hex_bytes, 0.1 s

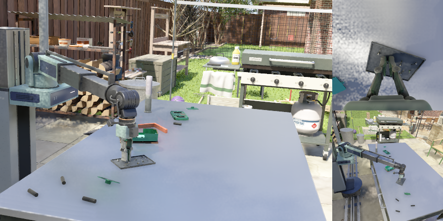R -126 534 1463, 1 100 -1, 61 0 79, 6. Base. Camera 555, 1 23 97, 100 -5 0

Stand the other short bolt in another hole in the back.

8097FF801800800800E18800800800
